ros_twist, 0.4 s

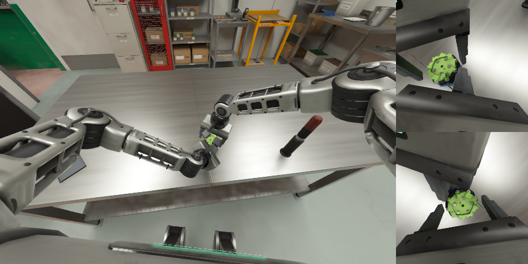R 481 -20 40, 6 16 -99, 33 93 17, 88. L 441 -41 21, 69 -41 -60, -70 -59 -41, 0. Base. Head 5 50. Camera 115 7 525, 64 6 -77, 9 -100 0

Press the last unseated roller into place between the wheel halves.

right_twist: {linear: {x: 0.000, y: 0.000, z: 0.000}, angular: {x: 0.00, y: 0.00, z: 0.00}}
right_gripper: {position: 0.088}
left_twist: {linear: {x: -0.006, y: 0.000, z: 0.010}, angular: {x: 0.00, y: 0.00, z: 0.00}}
left_gripper: {position: 0.000}
cmd_vel: {linear: {x: 0.000, y: 0.000}, angular: {z: 0.000}}
head: {pan: 0.00, tilt: 0.00}
